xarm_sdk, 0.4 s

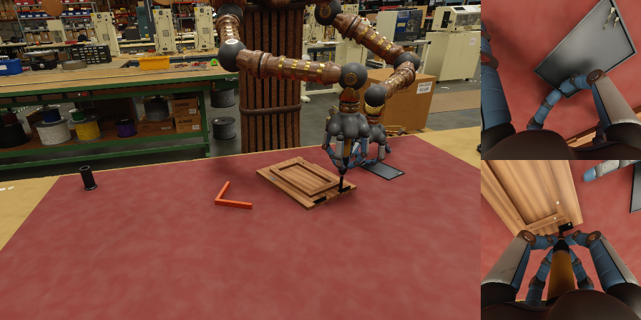R 789 12 126, 1 1 -100, 71 70 1, 24, tips 0 -21 177, 23 1 178, 0 22 178, -21 1 178. L 608 215 7, 0 -1 -100, 94 35 0, 5, tips 0 12 163, 146 0 157, 0 -13 163, -146 0 157. Base. Camera 1595 -454 589, -89 13 -44, 17 98 -5
right.set_servo_cartesian([788.6, 12.0, 126.5, 179.4, 0.0, 134.4])
right.set_gripper_position(104)
right.move_thumb(0.0, -21.3, 177.2)
right.move_index(22.9, 1.1, 177.6)
right.move_middle(-0.2, 22.3, 177.5)
right.move_ring(-20.9, 1.3, 178.2)
left.set_servo_cartesian([608.3, 214.7, 7.5, -179.8, 0.4, 110.3])
left.set_gripper_position(23)
left.move_thumb(0.0, 12.3, 162.7)
left.move_index(146.2, 0.0, 157.3)
left.move_middle(0.3, -12.6, 163.0)
left.move_ring(-146.2, 0.2, 157.3)
base.move(0.0, 0.0, 0.0)

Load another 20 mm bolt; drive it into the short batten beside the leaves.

right.set_servo_cartesian([788.0, 11.6, 120.5, 179.6, 0.2, 134.3])
right.set_gripper_position(40)
right.move_thumb(-2.0, 5.7, 159.2)
right.move_index(-8.8, 2.6, 156.8)
right.move_middle(-4.1, -13.8, 152.4)
right.move_ring(14.1, -2.7, 154.2)
left.set_servo_cartesian([608.6, 214.3, 4.8, -179.9, 0.4, 110.3])
left.set_gripper_position(0)
left.move_thumb(0.0, 7.3, 162.7)
left.move_index(146.1, 0.0, 157.4)
left.move_middle(0.3, -8.3, 162.4)
left.move_ring(-146.1, 0.2, 157.5)
base.move(0.1, -0.1, 0.0)
